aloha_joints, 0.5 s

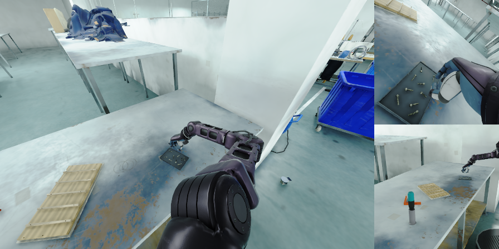R joints -45 57 38 87 91 -45 -21, 305 -522 56, 3 19 -98, 99 -15 0, 5, tips 15 27 90, 15 52 91, 5 36 62, -8 34 55, -17 33 50. Torso joints 667. Base. Head -70 39. Camera 78 -84 639, 26 -73 -63, -94 -33 0
[-0.786, 1.002, 0.659, 1.527, 1.590, -0.790, -0.373, 0.06, 0.015, 0.027, 0.090, 0.015, 0.052, 0.091, 0.005, 0.036, 0.062, -0.008, 0.034, 0.055, -0.017, 0.033, 0.050, 0.667, 0.000, 0.000, 0.000, -1.230, 0.682]

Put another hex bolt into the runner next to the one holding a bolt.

[-0.713, 0.970, 0.556, 1.448, 1.649, -0.757, -0.475, 0.06, 0.015, 0.027, 0.090, 0.015, 0.052, 0.091, 0.005, 0.036, 0.062, -0.008, 0.034, 0.055, -0.017, 0.033, 0.050, 0.666, 0.000, 0.000, 0.000, -1.228, 0.682]
